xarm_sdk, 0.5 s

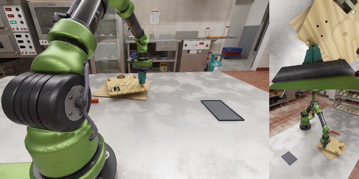R 472 -181 58, 1 0 -100, 54 84 0, 6. Camera -174 -122 314, 90 -2 -43, -3 -100 -1
arm.set_servo_cartesian([471.8, -181.4, 57.9, 180.0, 0.4, 147.2])
arm.set_gripper_position(51)

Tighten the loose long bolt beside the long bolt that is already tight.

arm.set_servo_cartesian([468.2, -183.1, 57.8, 180.1, 0.2, 103.1])
arm.set_gripper_position(60)
